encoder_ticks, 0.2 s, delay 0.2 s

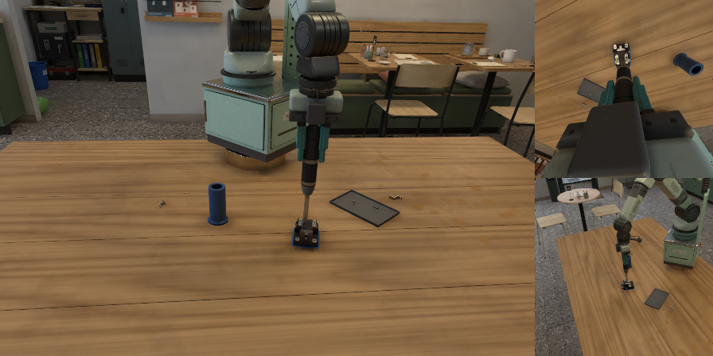R joints -49 36 10 105 -9 40 28, 261 368 206, -1 -1 -100, 59 -81 0, 31. Camera 868 742 508, -70 -55 -45, -63 77 3
1491,2457,2166,3245,1940,2503,2372,31

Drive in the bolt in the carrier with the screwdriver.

1492,2461,2165,3248,1939,2493,2371,0
